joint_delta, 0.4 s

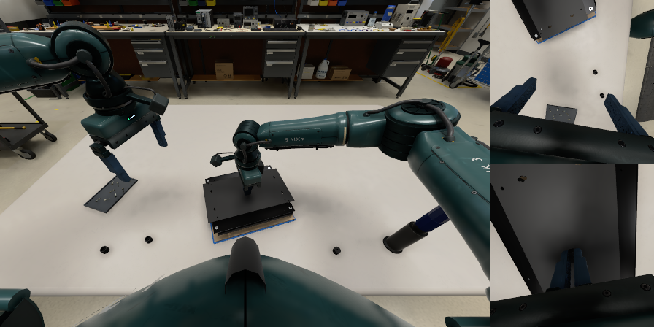R joints 89 13 -105 88 -91 74 -31, 448 -5 831, -1 0 -100, 96 28 0, 7. L joints 113 56 -100 115 -74 93 -51, 400 229 1016, 0 0 -100, -94 34 0, 110. Torso joints 356. Base. Head 0 45. Camera 111 0 1286, 71 0 -71, 0 -100 0

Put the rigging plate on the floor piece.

R498501497506491495496493 L500500500501500500500500 B500500500 E501500
